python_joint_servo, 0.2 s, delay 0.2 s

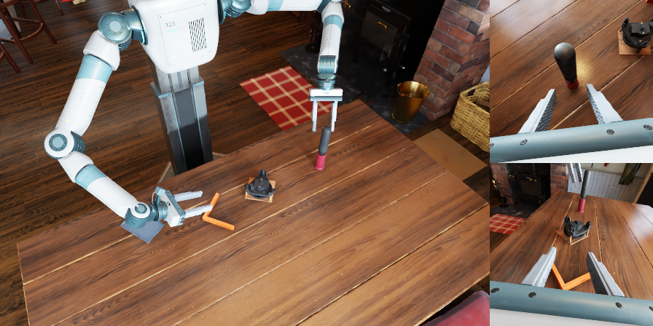R joints 45 48 -71 77 137 -60 79, 563 -180 130, -8 90 -43, 100 8 -1, 64. L joints 37 81 -64 121 61 -42 16, 509 409 178, 43 -25 -87, -50 -87 0, 64. Torso joints 837. Base. Camera 1318 -409 1220, -58 31 -75, 49 87 -2
right.servo_j([0.781, 0.835, -1.240, 1.347, 2.384, -1.046, 1.376])
right.gripper.move(0.064)
left.servo_j([0.643, 1.413, -1.120, 2.107, 1.061, -0.740, 0.281])
left.gripper.move(0.064)
torso.move(0.837)
base.move(0.000, 0.000, 0.000)

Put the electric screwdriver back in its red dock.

finish()
